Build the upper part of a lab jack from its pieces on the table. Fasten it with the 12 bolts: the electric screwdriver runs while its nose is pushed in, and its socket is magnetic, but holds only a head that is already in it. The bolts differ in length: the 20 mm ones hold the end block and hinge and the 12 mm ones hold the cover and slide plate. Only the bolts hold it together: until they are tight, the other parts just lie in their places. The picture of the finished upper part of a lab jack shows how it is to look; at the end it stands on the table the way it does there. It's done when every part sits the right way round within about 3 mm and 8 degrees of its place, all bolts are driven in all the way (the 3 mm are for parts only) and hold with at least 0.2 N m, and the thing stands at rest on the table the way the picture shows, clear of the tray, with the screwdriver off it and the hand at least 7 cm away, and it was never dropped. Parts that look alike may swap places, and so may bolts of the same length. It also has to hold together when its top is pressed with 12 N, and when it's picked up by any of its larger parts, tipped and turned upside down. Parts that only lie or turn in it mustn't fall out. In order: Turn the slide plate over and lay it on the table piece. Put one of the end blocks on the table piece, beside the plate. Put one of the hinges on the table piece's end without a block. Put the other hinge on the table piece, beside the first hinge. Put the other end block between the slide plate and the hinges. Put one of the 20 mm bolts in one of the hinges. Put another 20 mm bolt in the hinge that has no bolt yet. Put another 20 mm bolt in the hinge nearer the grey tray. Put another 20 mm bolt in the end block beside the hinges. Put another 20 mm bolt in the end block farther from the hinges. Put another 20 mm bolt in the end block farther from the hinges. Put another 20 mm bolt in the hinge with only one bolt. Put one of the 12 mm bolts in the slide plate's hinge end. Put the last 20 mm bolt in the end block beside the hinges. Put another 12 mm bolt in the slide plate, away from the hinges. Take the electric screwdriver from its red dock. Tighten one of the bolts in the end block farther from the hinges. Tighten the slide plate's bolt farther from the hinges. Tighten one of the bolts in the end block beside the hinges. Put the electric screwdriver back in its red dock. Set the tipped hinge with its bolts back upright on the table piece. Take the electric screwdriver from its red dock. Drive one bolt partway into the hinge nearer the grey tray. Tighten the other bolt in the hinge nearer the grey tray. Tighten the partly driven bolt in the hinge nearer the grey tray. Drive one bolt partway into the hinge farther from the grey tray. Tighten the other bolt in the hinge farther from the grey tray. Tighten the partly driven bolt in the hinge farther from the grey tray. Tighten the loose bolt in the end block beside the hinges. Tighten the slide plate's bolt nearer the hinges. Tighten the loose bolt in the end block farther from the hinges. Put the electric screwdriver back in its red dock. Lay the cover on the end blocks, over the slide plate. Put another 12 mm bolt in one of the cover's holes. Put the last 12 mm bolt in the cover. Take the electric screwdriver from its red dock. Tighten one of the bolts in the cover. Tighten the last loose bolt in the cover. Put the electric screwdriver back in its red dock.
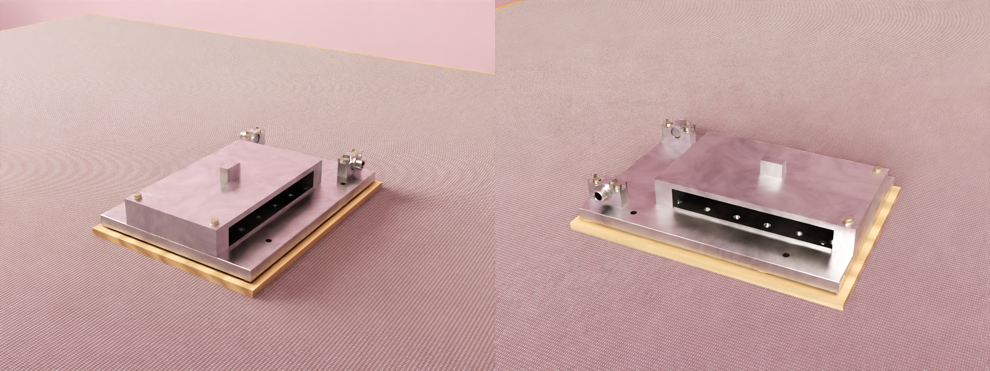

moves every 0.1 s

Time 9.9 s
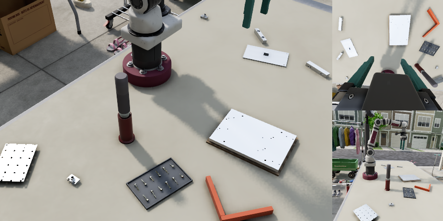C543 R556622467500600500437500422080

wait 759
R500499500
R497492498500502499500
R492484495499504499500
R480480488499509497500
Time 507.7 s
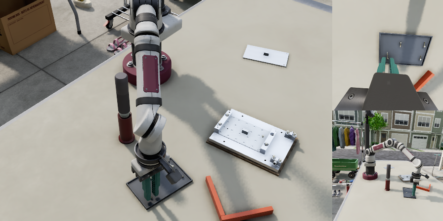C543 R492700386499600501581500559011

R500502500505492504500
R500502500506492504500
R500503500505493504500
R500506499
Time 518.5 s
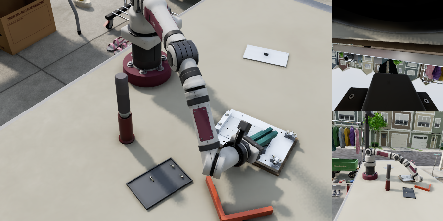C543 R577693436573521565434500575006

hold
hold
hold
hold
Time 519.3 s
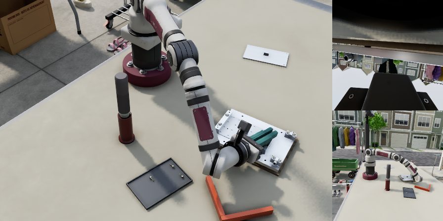C543 R577693436573521565434500575006

hold
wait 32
R500500500500500500514
R500500500500500500506
hold
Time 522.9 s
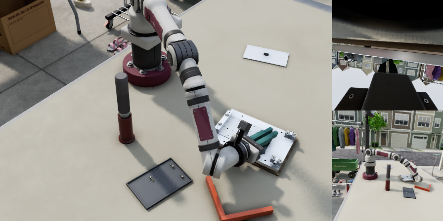C543 R577693436573521565434500575014

hold
hold
hold
R500499500
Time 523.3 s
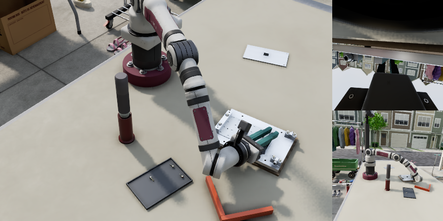C543 R577693436573521565434500575012

R497495498
R493489495
R484485490500504504500
R474484486501509508500
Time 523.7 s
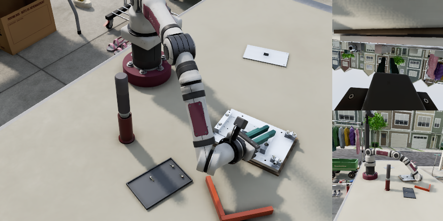C543 R572688433575524562437497578012

R463486482501515514500
R455489481501519518500
R452491481501521520500
R451492481501521521500
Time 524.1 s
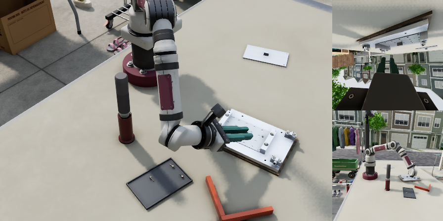C543 R554684425581543539464484592012

R451493481501522522500
R451495481501522522500
R451498482501522522500
R451500482502523522500
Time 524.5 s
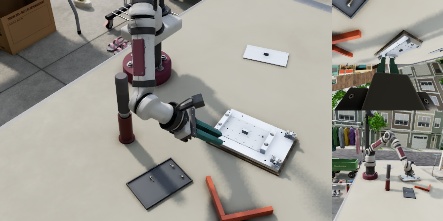C543 R534682417573566515501477597012

R452503482501523522500
R452505482501523522500
R451507482501522522500
R451508481501522522500
